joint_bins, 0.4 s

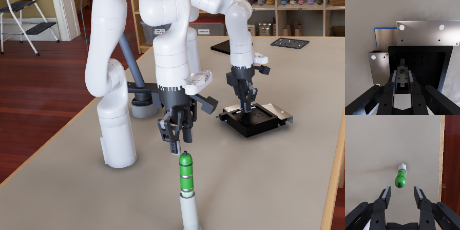R joints -21 20 27 91 -10 71 41, 392 -613 265, 0 0 -100, -17 -99 0, 50. L joints 85 57 67 98 -57 66 -46, 388 -33 74, 1 0 -100, 70 -71 1, 22. Camera 810 -1582 851, -36 82 -44, 93 35 -12

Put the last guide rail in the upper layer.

128 128 128 128 128 128 128 150 128 129 127 128 127 127 128 0
